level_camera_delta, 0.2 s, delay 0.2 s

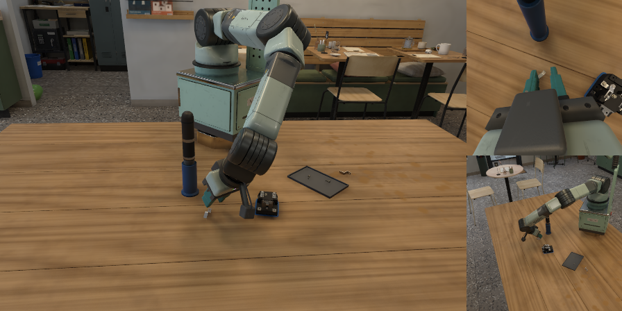R -34 460 680, -35 80 48, 81 0 59, 26. Camera 508, 1 45 89, 100 -3 0

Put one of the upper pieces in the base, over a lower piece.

R493503499486561495497
